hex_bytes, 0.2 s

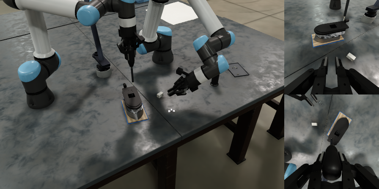R -87 571 1047, 0 100 -1, -71 -1 -70, 35. L 115 758 975, -80 60 7, 7 -2 100, 18. Camera 865, -3 62 78, 100 5 0

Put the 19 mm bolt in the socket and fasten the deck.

7C38358B5800800800FFF79A76A7B48475397D6C99
